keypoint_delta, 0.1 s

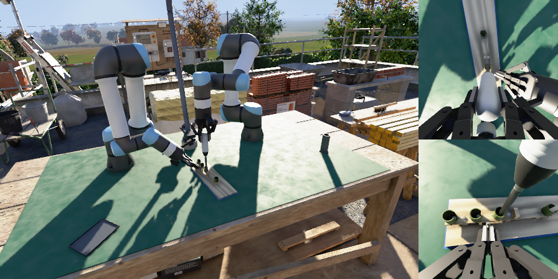R -103 624 1020, 68 71 17, 35 -12 -93, 2. L -46 464 1013, -1 100 -2, -94 -2 -35, 32. Camera 676, -2 43 90, 100 5 0

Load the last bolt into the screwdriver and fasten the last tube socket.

R504513501503499497500500506 L500504501509500503491499496
